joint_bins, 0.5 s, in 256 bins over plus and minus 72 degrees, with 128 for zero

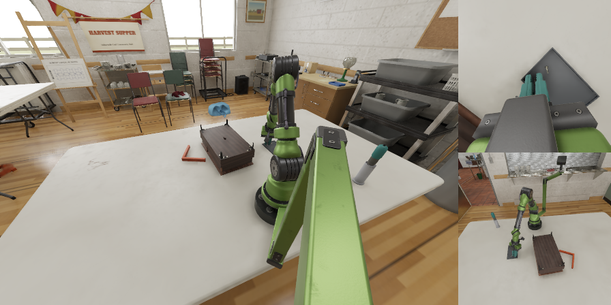R joints 59 29 -14 118 15 15 -14, 134 -421 26, 7 -34 -94, -98 -21 0, 10. Camera 16 421 561, 33 -73 -60, -91 -41 0

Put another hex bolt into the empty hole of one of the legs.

130 130 130 128 130 126 127 0
